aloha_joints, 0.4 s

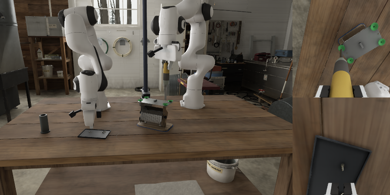R joints -28 20 25 149 -33 15 -65, 480 -331 47, 0 0 -100, -100 -6 0, 7. L joints 16 -8 19 124 3 63 -35, 473 62 353, 0 0 -100, -93 -37 0, 32. Camera 1491 -138 473, -96 9 -27, 9 100 1
[0.276, -0.144, 0.333, 2.170, 0.058, 1.101, -0.608, 0.40, -0.487, 0.345, 0.438, 2.602, -0.582, 0.263, -1.139, 0.09]

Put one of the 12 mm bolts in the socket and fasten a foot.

[0.276, -0.145, 0.334, 2.169, 0.055, 1.103, -0.606, 0.01, -0.470, 0.361, 0.417, 2.595, -0.601, 0.255, -1.121, 0.11]
